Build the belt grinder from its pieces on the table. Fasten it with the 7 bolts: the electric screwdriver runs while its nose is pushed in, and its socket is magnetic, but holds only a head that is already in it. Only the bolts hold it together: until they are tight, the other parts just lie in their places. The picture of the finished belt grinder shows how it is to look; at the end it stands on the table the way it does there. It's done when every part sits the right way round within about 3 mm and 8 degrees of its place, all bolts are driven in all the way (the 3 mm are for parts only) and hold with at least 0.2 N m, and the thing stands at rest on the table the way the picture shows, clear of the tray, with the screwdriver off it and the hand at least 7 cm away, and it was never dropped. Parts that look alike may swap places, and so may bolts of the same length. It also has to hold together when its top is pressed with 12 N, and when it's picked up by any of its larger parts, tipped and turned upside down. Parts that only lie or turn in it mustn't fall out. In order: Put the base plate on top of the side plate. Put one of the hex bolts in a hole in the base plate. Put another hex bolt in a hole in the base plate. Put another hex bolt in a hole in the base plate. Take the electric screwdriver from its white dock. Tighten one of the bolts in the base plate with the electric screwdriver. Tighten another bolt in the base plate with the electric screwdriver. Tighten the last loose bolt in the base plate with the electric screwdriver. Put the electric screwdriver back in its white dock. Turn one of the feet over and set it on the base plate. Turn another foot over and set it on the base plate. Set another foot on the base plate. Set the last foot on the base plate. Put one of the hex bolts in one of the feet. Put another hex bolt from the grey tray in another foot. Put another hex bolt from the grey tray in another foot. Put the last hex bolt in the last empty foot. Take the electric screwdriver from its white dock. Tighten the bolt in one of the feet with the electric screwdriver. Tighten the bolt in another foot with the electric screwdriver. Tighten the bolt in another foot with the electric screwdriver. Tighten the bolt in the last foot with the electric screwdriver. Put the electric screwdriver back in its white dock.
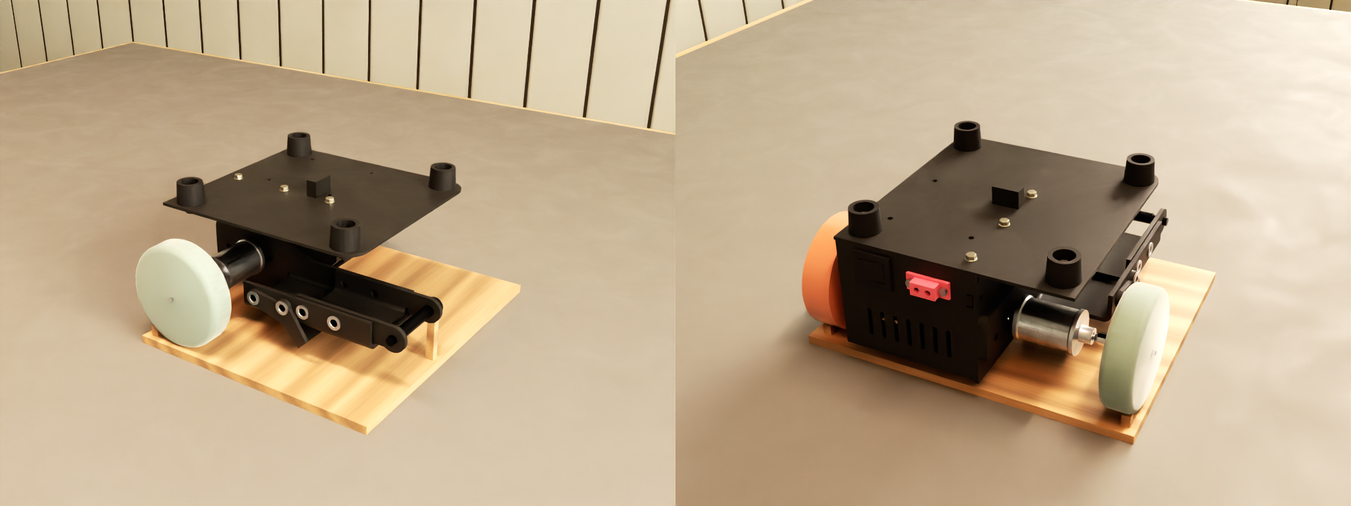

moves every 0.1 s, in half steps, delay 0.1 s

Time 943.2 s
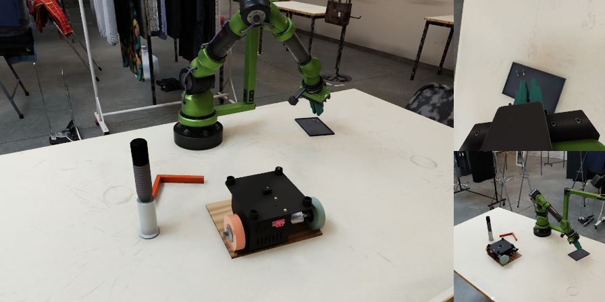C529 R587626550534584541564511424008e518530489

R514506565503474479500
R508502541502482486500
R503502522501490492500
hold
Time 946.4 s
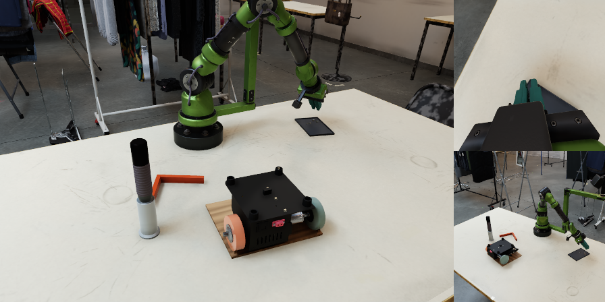C529 R590627567538577552581500441008e524526506

Re493488537
hold
hold
hold
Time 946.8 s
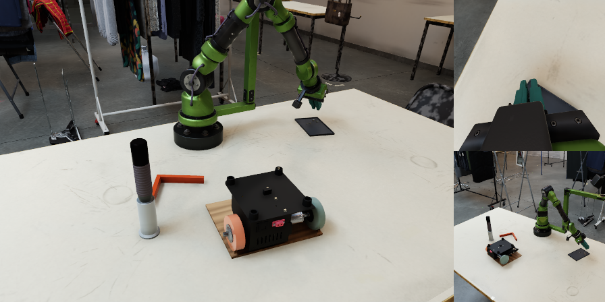C529 R590627567538577552581500441008e523524513

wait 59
R500502500
R500510500
R500520500
R500532500e526528470
R498542502e535542450
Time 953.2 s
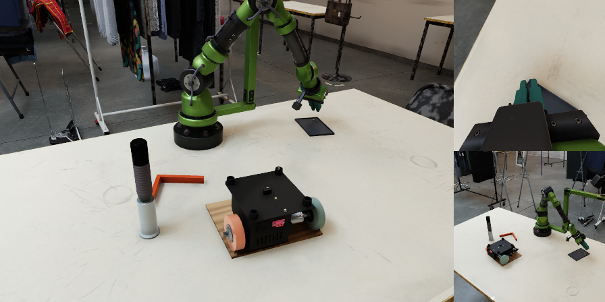C529 R590629567538577552580500441008e525526511

R498540502
R500528500
R502516500
R502508500500502498500
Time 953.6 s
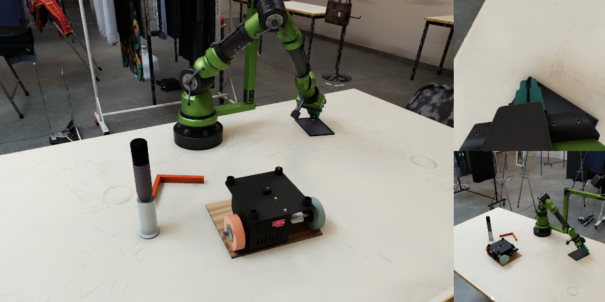C529 R590637567538577552581500441008e532535500

hold
R500500498
hold
hold
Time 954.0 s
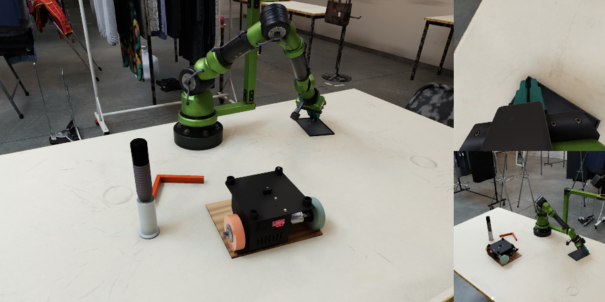C529 R590638567539577551580499440008e533540494

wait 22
R500500500500500500492
hold
hold
hold
hold
hold
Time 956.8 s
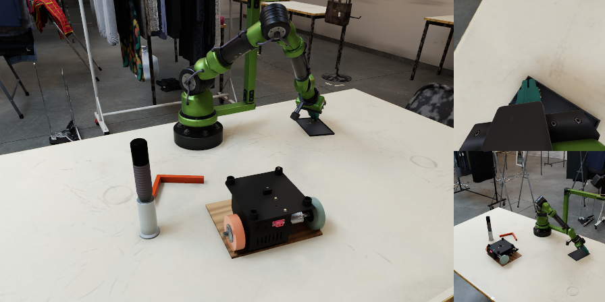C529 R590638567539577551580499440002e533540494

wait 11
R500496500
R500492500
R496490501500498502500
R494492501
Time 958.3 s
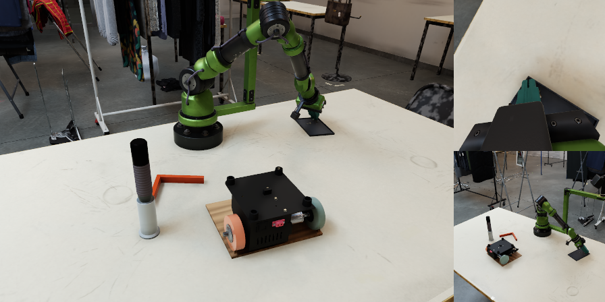C529 R590637567539576551580499440002e532538496

R494494503500498500500
R492502503
R496508503
R498510500
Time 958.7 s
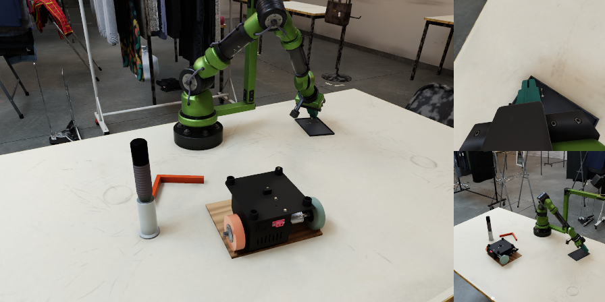C529 R589636567538577552581500441002e531535500

R500506500
R500504500
hold
hold
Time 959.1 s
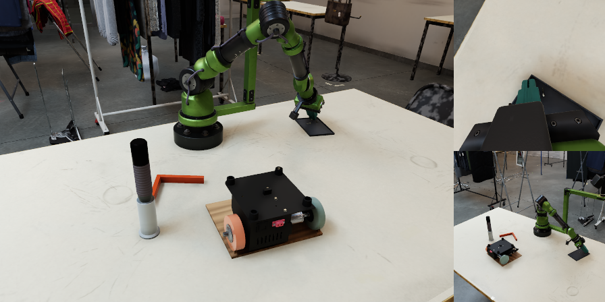C529 R589638567538577552581500441002e532538495

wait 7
R500500500500500500515
R500500500500500500507
hold
hold
hold
hold
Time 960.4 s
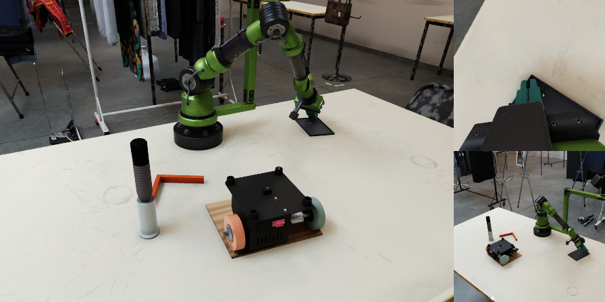C529 R589638567538577552581500441007e532538495

hold
hold
hold
hold
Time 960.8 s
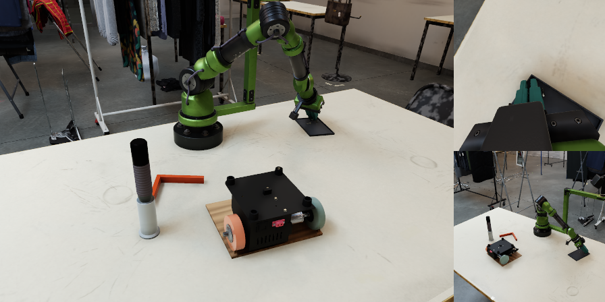C529 R589638567538577552581500441007e532538495

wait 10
R500498500
R500494500
R498490498502500498500
R495486497504500497500
R495478493509500495500
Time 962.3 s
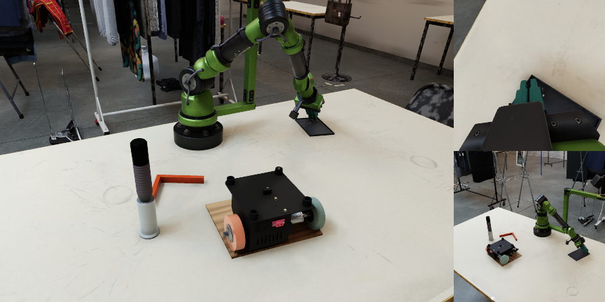C529 R588637567538576552581500441007e532538494

R495470493517498489504e482566395
R494466489522500485500
R495464491524500482505
R497472492518500485500
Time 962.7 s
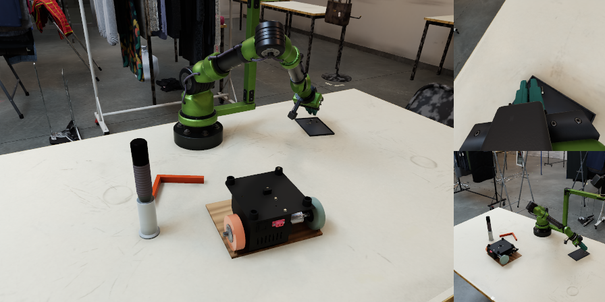C529 R587631565543567560581500442007e527550475

R497484494511500490500
hold
R498498500502500500500
hold
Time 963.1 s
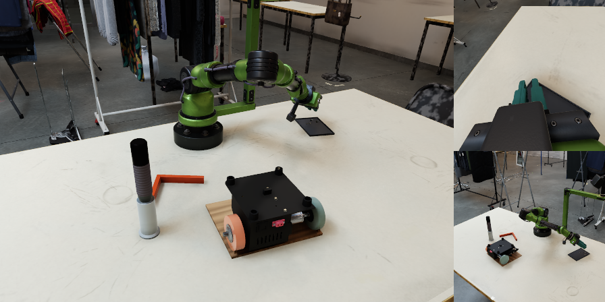C529 R586627564548558566581499441012e523561465

R500500500
hold
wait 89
R500504500
R500510500
